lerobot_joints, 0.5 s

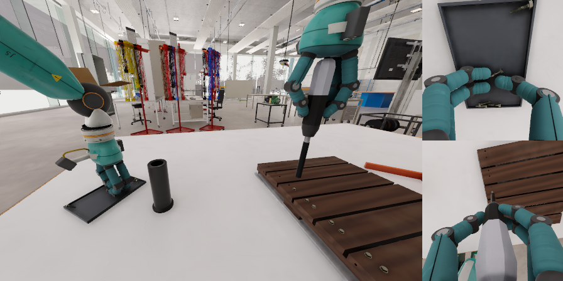R joints 113 76 -84 114 -76 85 -29, 450 -218 223, 1 -2 -100, 0 -100 2, 19, tips 0 -18 144, 12 17 146, -12 19 146. L joints 113 52 -126 87 -70 45 101, 527 227 2, 0 0 -100, 56 83 0, 5, tips 0 12 129, 12 -11 130, -12 -11 130. Torso joints 439. Base. Head -4 20. Camera 197 -7 258, 94 -7 -34, -8 -100 0
{"right_j1.pos": 112.8, "right_j2.pos": 75.9, "right_j3.pos": -83.7, "right_j4.pos": 113.7, "right_j5.pos": -76.4, "right_j6.pos": 84.7, "right_j7.pos": -28.5, "right_grip.pos": 15, "right_thumb_x.pos": 0.0, "right_thumb_y.pos": -18.1, "right_thumb_z.pos": 144.0, "right_index_x.pos": 11.5, "right_index_y.pos": 16.5, "right_index_z.pos": 145.5, "right_middle_x.pos": -11.5, "right_middle_y.pos": 18.7, "right_middle_z.pos": 145.5, "left_j1.pos": 113.0, "left_j2.pos": 52.1, "left_j3.pos": -125.7, "left_j4.pos": 87.4, "left_j5.pos": -69.6, "left_j6.pos": 45.1, "left_j7.pos": 101.5, "left_grip.pos": 4, "left_thumb_x.pos": 0.0, "left_thumb_y.pos": 11.8, "left_thumb_z.pos": 129.1, "left_index_x.pos": 11.5, "left_index_y.pos": -10.6, "left_index_z.pos": 130.2, "left_middle_x.pos": -11.5, "left_middle_y.pos": -10.6, "left_middle_z.pos": 130.2, "t1.pos": 438.9, "forward.pos": 0.0, "left.pos": 0.0, "turn_left.pos": 0.0, "pan.pos": -4.3, "tilt.pos": 20.0}

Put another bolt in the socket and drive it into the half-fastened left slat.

{"right_j1.pos": 112.9, "right_j2.pos": 75.9, "right_j3.pos": -83.6, "right_j4.pos": 113.6, "right_j5.pos": -76.3, "right_j6.pos": 84.9, "right_j7.pos": -28.5, "right_grip.pos": 3, "right_thumb_x.pos": 0.0, "right_thumb_y.pos": 9.8, "right_thumb_z.pos": 129.9, "right_index_x.pos": 11.5, "right_index_y.pos": -4.5, "right_index_z.pos": 135.9, "right_middle_x.pos": -11.5, "right_middle_y.pos": -4.2, "right_middle_z.pos": 135.5, "left_j1.pos": 112.9, "left_j2.pos": 52.1, "left_j3.pos": -125.7, "left_j4.pos": 87.3, "left_j5.pos": -69.6, "left_j6.pos": 45.1, "left_j7.pos": 101.4, "left_grip.pos": 0, "left_thumb_x.pos": 0.0, "left_thumb_y.pos": 6.0, "left_thumb_z.pos": 129.5, "left_index_x.pos": 11.5, "left_index_y.pos": -4.1, "left_index_z.pos": 130.6, "left_middle_x.pos": -11.5, "left_middle_y.pos": -4.1, "left_middle_z.pos": 130.6, "t1.pos": 438.7, "forward.pos": -0.2, "left.pos": 0.1, "turn_left.pos": 0.0, "pan.pos": -4.2, "tilt.pos": 20.0}
